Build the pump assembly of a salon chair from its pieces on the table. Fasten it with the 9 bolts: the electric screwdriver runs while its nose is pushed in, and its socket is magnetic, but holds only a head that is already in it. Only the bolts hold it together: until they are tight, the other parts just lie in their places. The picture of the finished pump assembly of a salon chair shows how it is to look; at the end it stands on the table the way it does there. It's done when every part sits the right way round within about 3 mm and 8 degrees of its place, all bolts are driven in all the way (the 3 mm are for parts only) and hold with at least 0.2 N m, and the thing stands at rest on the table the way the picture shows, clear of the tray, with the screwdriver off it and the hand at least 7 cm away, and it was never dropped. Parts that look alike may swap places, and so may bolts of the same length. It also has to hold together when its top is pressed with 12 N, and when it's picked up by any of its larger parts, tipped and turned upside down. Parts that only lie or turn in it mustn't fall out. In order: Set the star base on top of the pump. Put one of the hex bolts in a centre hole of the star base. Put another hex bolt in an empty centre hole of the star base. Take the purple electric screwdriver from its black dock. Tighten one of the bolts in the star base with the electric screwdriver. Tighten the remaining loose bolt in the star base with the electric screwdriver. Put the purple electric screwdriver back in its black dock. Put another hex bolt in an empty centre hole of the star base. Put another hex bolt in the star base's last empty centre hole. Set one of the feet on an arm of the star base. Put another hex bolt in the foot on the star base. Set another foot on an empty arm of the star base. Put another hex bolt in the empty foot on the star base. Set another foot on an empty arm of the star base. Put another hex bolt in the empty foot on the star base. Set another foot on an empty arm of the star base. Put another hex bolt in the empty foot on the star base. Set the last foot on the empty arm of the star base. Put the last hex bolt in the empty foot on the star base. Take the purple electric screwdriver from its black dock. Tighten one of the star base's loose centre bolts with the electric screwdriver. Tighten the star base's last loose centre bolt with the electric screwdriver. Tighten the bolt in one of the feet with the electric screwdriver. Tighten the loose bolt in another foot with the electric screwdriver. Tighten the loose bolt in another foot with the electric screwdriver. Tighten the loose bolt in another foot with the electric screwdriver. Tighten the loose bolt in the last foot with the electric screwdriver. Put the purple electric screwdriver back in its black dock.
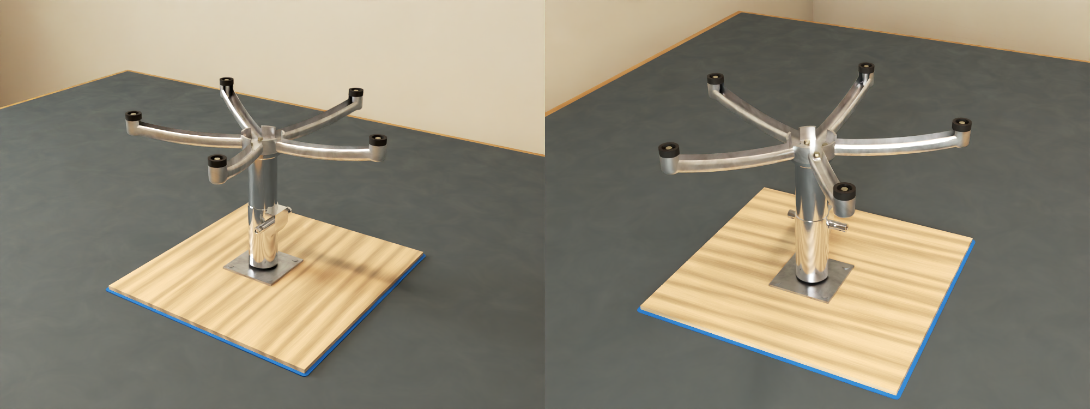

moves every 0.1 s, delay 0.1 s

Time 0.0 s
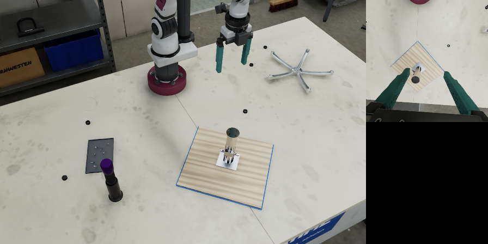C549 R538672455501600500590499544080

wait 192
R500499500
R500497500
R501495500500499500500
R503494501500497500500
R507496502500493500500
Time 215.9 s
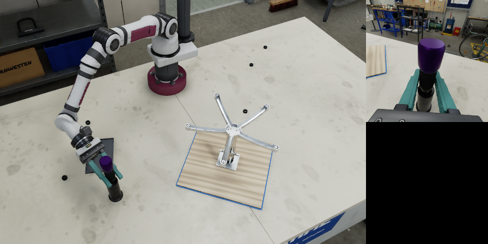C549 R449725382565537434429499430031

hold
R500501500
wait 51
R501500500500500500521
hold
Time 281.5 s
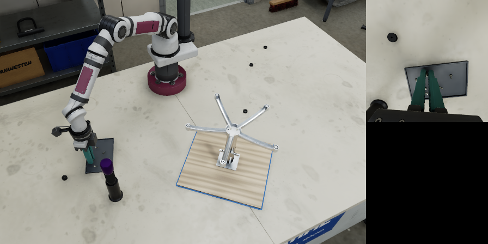C549 R417752421500600500509500600006

hold
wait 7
R500499500
R500498500
R500495500501499503500
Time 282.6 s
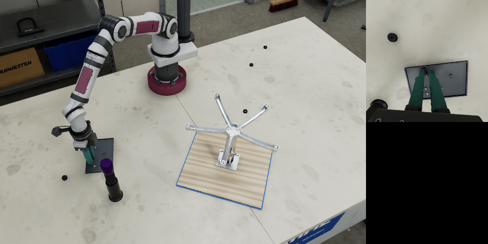C549 R417752421500600500509500600011

R500492500501498507500
R501491501501498514500
R501491501502497520507
R502493501502496525500
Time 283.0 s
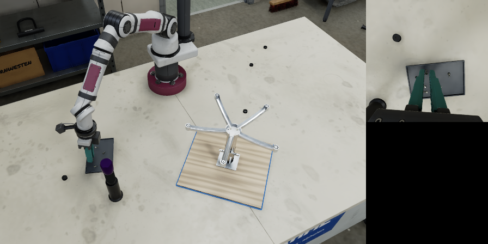C549 R417749422486599501507500600011

R503495501502495529500
R503495500501495531500
R503495499500495532500
R503495499500495532500
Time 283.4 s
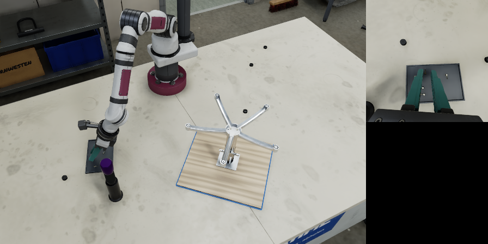C549 R419746422447585500500499600018

R503495499499495532500
R503496499498495530500
R503498499498496527500
R501501499499497522500
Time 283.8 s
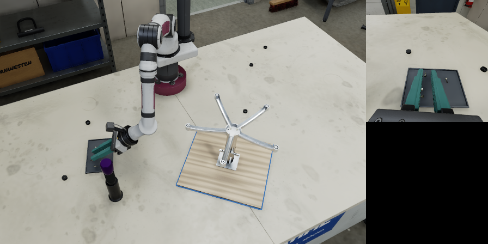C549 R420745422416554494493499600018

R500504500499498515500
R499506500499499509500
R498505500
R498504500
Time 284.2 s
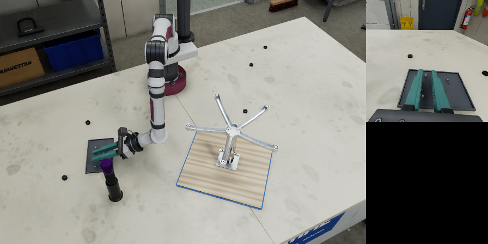C549 R420747422407537491490499600018

hold
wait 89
R500500500500500500492
R500501500
R499502499
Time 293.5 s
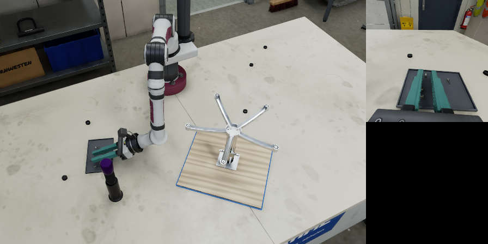C549 R420747422407537491490499600018

R498503499
R497504499
R497504499
R498504499
